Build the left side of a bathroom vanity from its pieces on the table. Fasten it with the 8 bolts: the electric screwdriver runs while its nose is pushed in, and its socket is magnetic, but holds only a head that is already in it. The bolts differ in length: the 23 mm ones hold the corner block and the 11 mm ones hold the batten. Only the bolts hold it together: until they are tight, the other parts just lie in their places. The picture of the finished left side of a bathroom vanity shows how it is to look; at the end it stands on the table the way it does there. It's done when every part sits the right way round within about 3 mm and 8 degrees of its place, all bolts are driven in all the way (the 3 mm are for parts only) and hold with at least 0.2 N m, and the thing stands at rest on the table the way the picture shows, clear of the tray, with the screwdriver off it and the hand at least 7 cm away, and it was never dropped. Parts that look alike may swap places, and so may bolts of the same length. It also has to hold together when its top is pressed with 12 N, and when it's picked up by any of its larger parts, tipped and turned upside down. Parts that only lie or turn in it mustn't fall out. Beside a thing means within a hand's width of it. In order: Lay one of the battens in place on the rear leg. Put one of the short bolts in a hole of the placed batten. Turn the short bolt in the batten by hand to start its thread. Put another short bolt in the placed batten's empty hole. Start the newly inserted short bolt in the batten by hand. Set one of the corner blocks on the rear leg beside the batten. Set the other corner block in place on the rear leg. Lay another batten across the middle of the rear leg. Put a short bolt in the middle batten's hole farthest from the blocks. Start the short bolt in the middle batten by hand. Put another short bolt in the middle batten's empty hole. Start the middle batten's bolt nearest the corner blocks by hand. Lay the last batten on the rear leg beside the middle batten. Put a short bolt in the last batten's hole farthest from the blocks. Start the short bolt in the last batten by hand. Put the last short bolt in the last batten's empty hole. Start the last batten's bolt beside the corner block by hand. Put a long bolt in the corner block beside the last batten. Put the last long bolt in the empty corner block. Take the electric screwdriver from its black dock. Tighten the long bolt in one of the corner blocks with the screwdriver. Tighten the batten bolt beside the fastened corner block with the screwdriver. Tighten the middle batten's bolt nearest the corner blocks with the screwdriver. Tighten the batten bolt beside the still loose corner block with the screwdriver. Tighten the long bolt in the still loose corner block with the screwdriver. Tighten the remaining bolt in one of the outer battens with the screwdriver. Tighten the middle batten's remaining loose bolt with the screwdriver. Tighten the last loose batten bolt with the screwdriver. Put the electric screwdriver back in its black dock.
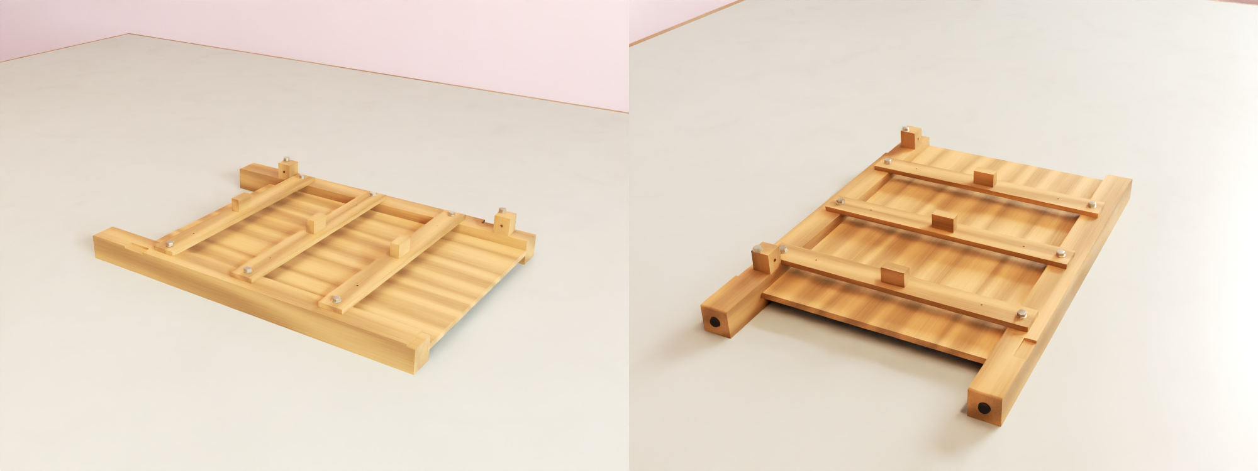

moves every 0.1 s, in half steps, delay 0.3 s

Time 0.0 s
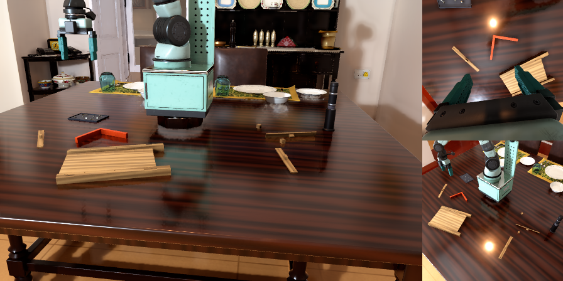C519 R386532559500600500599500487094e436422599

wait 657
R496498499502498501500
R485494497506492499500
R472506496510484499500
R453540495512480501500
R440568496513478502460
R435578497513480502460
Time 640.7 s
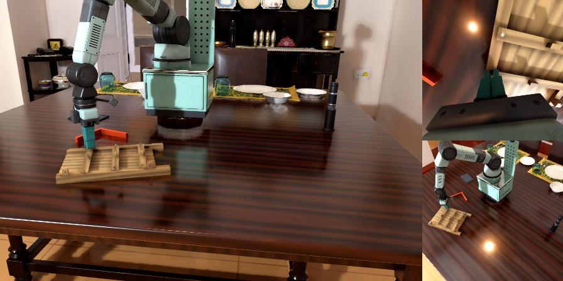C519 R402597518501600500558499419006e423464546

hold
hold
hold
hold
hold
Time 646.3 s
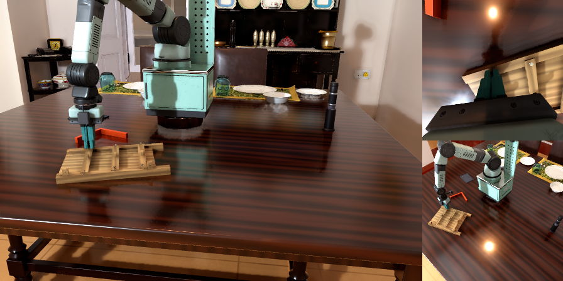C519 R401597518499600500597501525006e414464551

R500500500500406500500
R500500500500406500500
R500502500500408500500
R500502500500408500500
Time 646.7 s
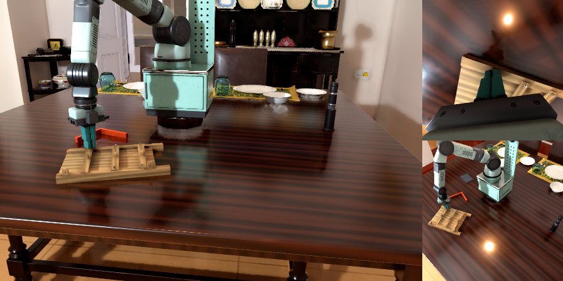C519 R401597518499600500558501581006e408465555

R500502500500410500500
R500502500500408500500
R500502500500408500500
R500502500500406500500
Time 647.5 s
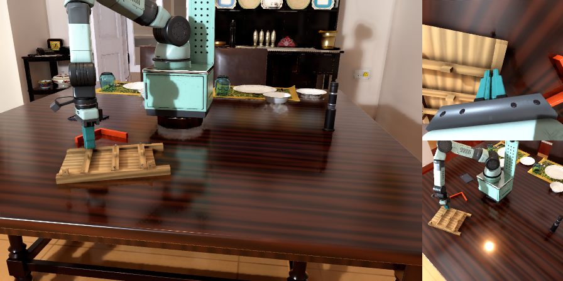C519 R401597518499600499430500572006e396470563

R500502500500472500500
R500502500500544500500
R500502500500586500500
R500502500500596500500
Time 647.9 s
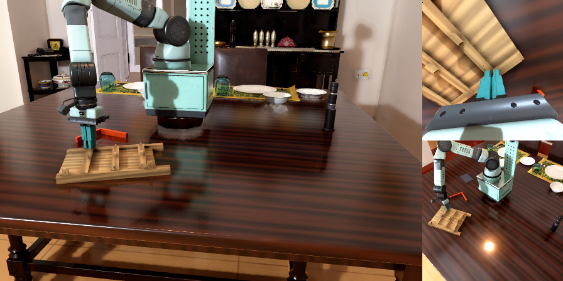C519 R402597518499600499402500518006e392473566

R501500498500598500500
R501500498500598500500
R500502500498596499500
R500502500498596499500
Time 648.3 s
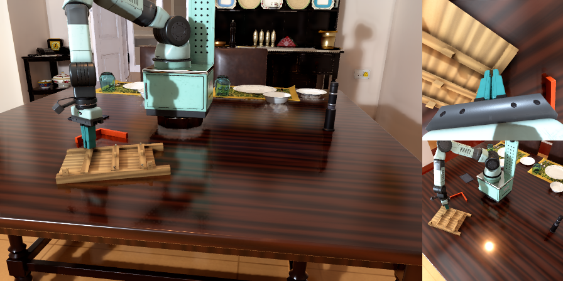C519 R401597518499600500429500571006e397469562

R502502501500596500500
R500502500500596500500
R500500500500594500500
R500502500500594500500
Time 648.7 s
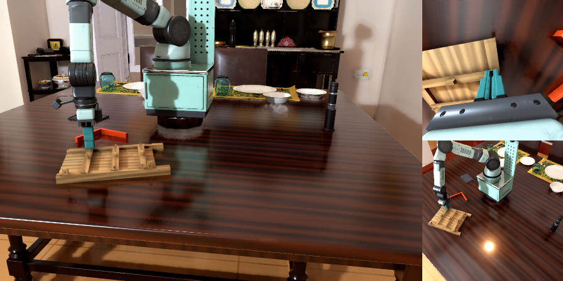C519 R402597518500600499493501600006e404467558

R500502500500596500500
R500502500500596500500
R499500502500596500500
R499500502500596500500
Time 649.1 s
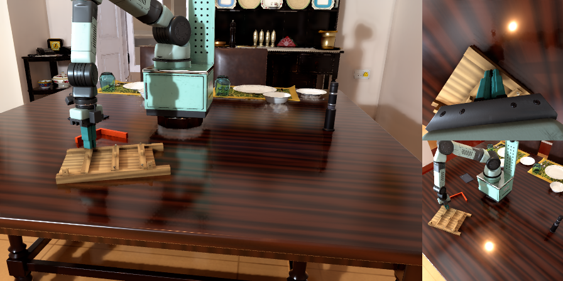C519 R402597518499600499560501580006e410465553

R500502500498596499500
R501502498498594499500
R500502500500594500500
R500502500500594500500
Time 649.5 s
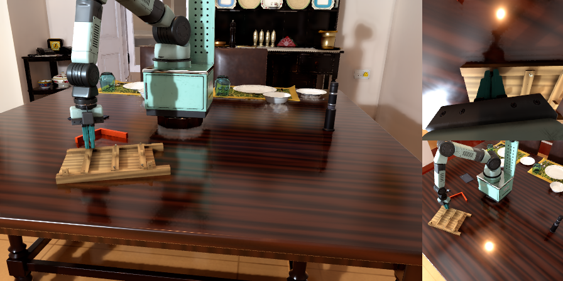C519 R401597518499600499599501511006e416464550

R500502500500594500500
R500502500500596500500
R500502500498594499500
R499502502498594499500
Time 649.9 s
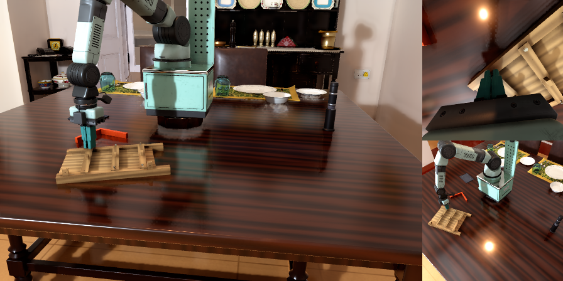C519 R401597518499600499587501451006e421464547

R501502503500594500500
R502502501500596500500
R500502500498596499500
R500500500498596499500
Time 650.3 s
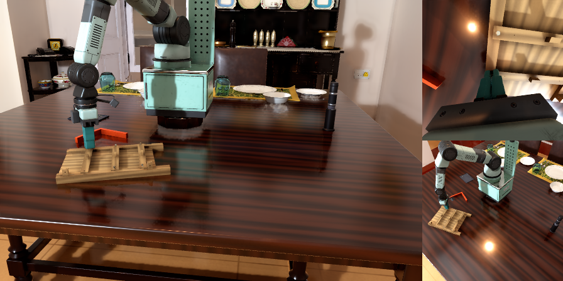C519 R401597518499600499527500404006e427465544

R500502500500594500500
R500502500500594500500
R500502500500594500500
R502502501500594500500
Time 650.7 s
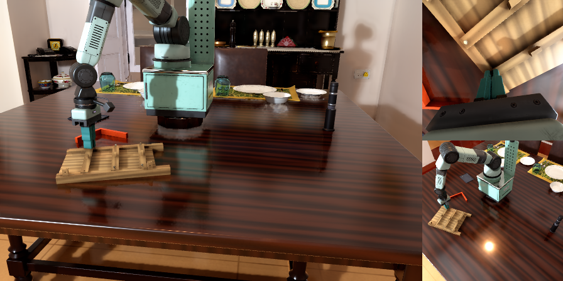C519 R401597518499600499456499410006e433466540

R502500501498596499500
R502502501498596499500
R500502500500594500500
R500502500500596500500
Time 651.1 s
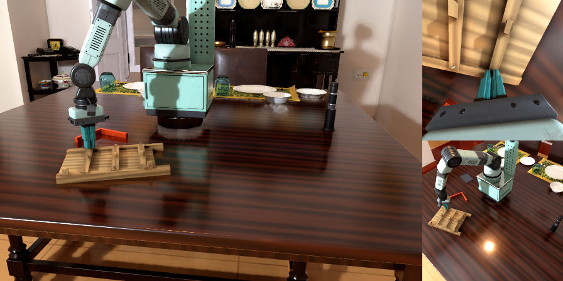C519 R401597518499600499408499461006e440469537

R500502500500596500500
R500502500498594499500
R500502500498592499500
R500502500500594500500
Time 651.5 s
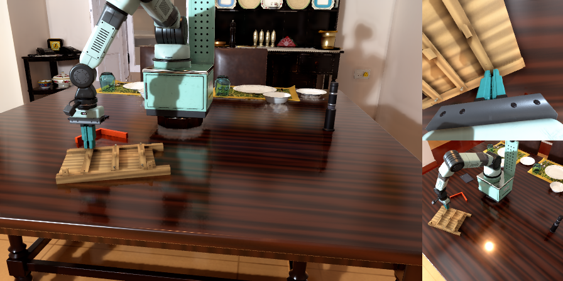C519 R401597518499600500405499531006e448472534

R500500500500594500500
R500500500500578500500
R500500500500542500500
hold
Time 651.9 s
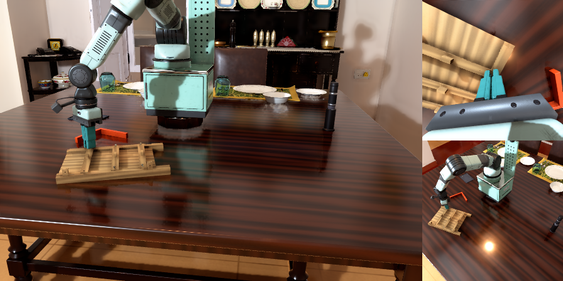C519 R401597518499600500440500580006e453476532

hold
hold
hold
hold
